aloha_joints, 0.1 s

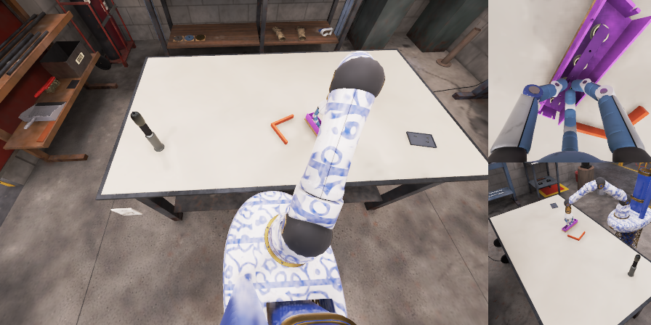R joints 20 48 -10 80 8 53 -139, 556 -245 40, 0 -2 -100, -31 95 -2, 7, tips 0 -13 147, 9 6 146, -9 6 146. Torso joints 455. Base. Camera 5 148 701, 48 -2 -88, -5 -100 0
[0.342, 0.830, -0.171, 1.398, 0.131, 0.920, -2.420, 0.05, 0.000, -0.013, 0.147, 0.009, 0.006, 0.146, -0.009, 0.006, 0.146, 0.455, 0.000, 0.000, 0.000]

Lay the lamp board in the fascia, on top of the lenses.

[0.341, 0.830, -0.171, 1.398, 0.131, 0.920, -2.419, 0.03, 0.000, -0.011, 0.146, 0.008, 0.005, 0.145, -0.009, 0.005, 0.146, 0.455, 0.000, 0.000, 0.000]
